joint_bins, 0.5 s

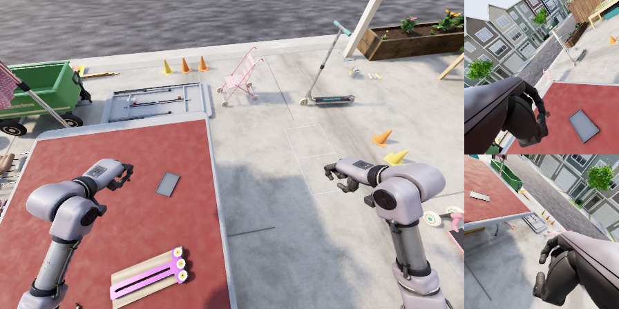R joints 10 36 123 47 -89 -3, 484 -336 1048, 0 1 -100, 90 44 0, 6, tips 16 31 108, 22 61 109, 5 43 74, -11 40 66, -27 38 60. L joints 0 38 122 38 -64 -1, 511 360 1028, 26 0 -97, -91 34 -24, 0, tips 15 -39 108, 21 -52 110, 5 -44 66, -12 -42 59, -27 -39 53. Torso joints 528. Base. Head 0 58. Camera 229 0 1627, 53 0 -85, 0 -100 0

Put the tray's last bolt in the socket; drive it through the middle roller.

127 128 129 128 128 128 16 128 128 128 128 128 128 128 128 128 128 128 128 128 128 128 127 129 128 128 128 128 1 128 127 128 128 129 128 128 128 126 128 127 126 128 128 127 128 95 144 125 128 128
